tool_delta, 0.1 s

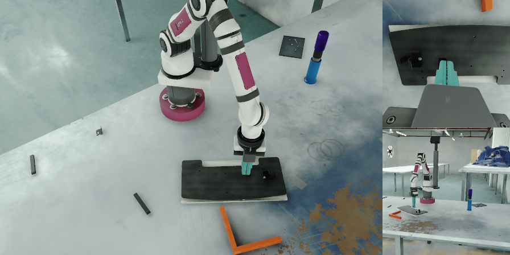R 114 796 510, 0 100 -1, -99 0 10, 0. Camera 857, -5 76 65, 100 6 0

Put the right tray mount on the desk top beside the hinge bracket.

R472470505501499493499
